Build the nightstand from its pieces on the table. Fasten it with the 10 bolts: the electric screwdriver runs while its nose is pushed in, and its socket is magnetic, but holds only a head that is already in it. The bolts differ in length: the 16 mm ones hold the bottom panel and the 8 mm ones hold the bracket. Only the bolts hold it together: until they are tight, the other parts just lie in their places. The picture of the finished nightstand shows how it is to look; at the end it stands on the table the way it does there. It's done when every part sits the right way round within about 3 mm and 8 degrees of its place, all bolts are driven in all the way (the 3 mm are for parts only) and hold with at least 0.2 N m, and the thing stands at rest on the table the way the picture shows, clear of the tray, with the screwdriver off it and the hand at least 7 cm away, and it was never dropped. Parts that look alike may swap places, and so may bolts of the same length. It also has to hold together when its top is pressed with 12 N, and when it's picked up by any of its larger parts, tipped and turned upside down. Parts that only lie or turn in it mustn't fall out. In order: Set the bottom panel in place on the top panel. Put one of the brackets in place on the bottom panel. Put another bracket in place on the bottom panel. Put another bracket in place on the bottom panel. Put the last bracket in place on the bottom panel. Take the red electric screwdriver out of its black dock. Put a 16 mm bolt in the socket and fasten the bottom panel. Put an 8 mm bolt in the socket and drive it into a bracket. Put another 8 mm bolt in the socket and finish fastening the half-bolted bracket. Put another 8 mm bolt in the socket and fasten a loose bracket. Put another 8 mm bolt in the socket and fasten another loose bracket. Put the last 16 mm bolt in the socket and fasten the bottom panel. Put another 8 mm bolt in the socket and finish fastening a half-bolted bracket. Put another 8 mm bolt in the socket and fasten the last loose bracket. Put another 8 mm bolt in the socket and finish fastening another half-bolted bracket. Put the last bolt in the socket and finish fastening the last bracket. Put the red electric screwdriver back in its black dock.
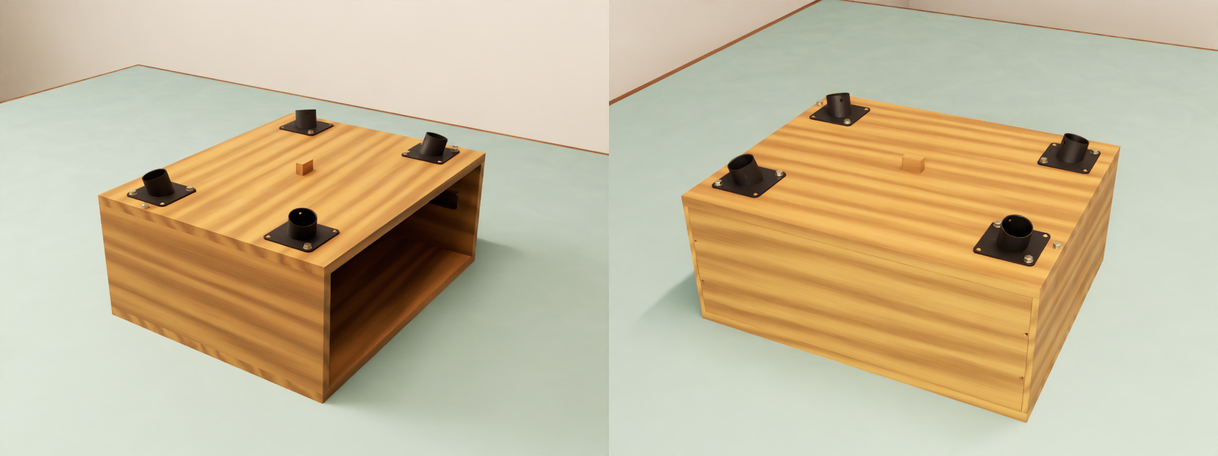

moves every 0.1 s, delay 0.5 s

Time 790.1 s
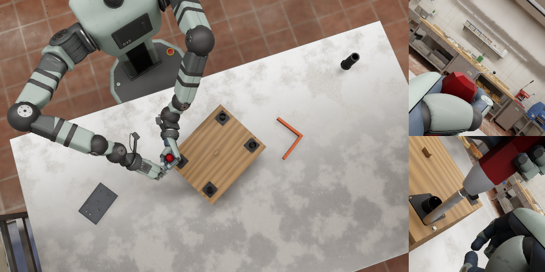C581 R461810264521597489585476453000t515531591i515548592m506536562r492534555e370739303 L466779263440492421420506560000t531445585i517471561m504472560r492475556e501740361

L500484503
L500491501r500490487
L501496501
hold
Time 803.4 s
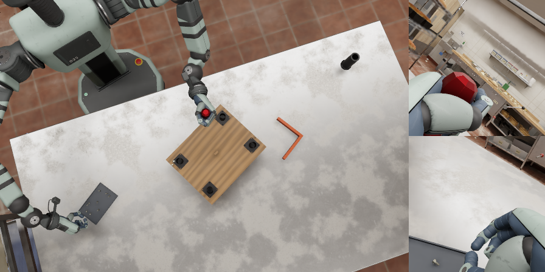C581 R384833220537587532562503421000t515531591i515548592m506536562r492534555e321760282 L500759295462491408408507538000t531445585i516471561m505472560r493475556e487721394

R500503502
R500508502
R501513502 Lr499490486
R501518501
R501518502
R501514502
R501508502
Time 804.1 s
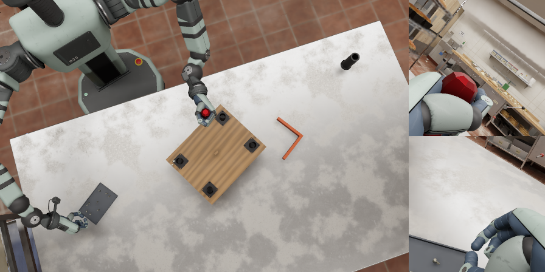C581 R384835220537587532562503421000t515531591i515548592m506536562r492534555e321761282 L500759295462491408408507538000t531445585i516471561m504472560r493475556e487721394

hold
Lm501490489r499490487
hold
hold
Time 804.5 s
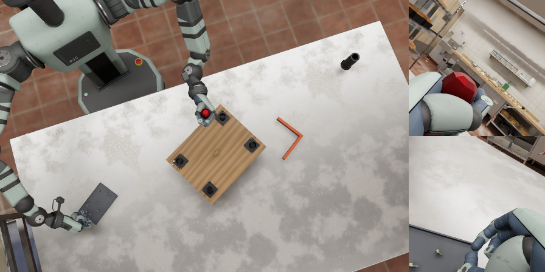C581 R385842220537587532562503421000t515531591i515548592m506536562r492534555e323765281 L500759295462491408408507538000t531445585i516471561m504472560r492475556e487721394

hold
Lm500490489
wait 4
Lt497492495
hold
Li501492483
hold
Lm499490489
hold
hold
hold
Lm500490489
Li502492484
Lt498492495
hold
hold
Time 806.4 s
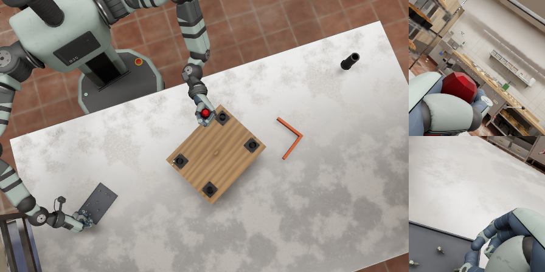C581 R385843220537587532562503421000t515531591i515548592m506536562r492534555e324767281 L500759295462491408408507538000t530445586i516471561m505472560r492475556e487721394

hold
Lm501490489
hold
hold
hold
Lt498492495
Lm500490489
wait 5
Lt499492494
hold
hold
hold
Lm499490489r500490488
hold
hold
hold
Lm500490489
R502500503500501500500
R505503506500503500500 Lt497492495
R510507510500507500500
R514511513499509500500 Lr499490487
R512511512499508500500
R507511509500505500500
R503508505
